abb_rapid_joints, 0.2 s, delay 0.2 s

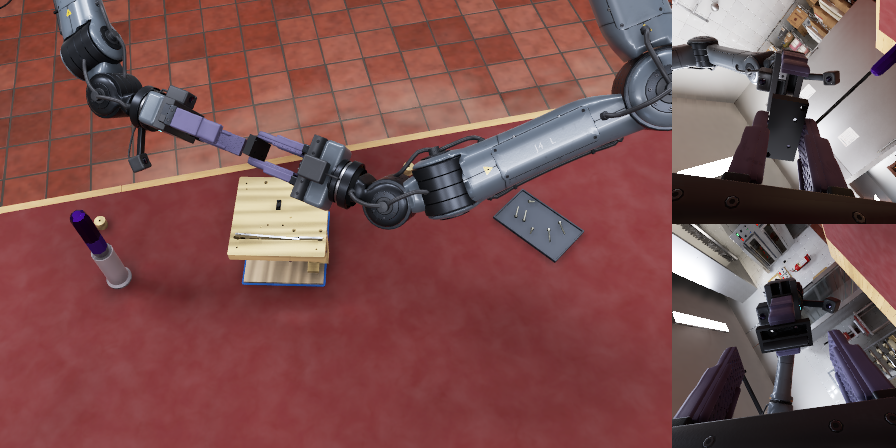R joints 39 54 -79 100 -10 44 -18, 401 -58 346, 0 100 0, -50 0 -87, 78. L joints 38 48 -77 101 -10 37 72, 397 7 347, 1 -100 1, 86 1 -50, 29. Torso joints 604. Base. Camera 874 406 1078, -47 -28 -84, -46 89 -4
T_ROB_R: MoveAbsJ [39.2,54.0,-78.6,100.3,-9.5,43.8,-18.2], vmax, fine, tool0;
T_ROB_R: g_MoveTo 77.9;
T_ROB_L: MoveAbsJ [37.8,48.3,-77.3,101.0,-9.9,37.1,71.5], vmax, fine, tool0;
T_ROB_L: g_MoveTo 29.1;
Set_torso [603.9];
Set_base [0.0,0.0,0.0];

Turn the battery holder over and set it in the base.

T_ROB_R: MoveAbsJ [39.4,51.2,-79.3,100.9,-9.0,40.4,-18.1], vmax, fine, tool0;
T_ROB_R: g_MoveTo 77.5;
T_ROB_L: MoveAbsJ [37.7,48.2,-77.3,100.9,-9.9,37.2,71.4], vmax, fine, tool0;
T_ROB_L: g_MoveTo 0.5;
Set_torso [604.8];
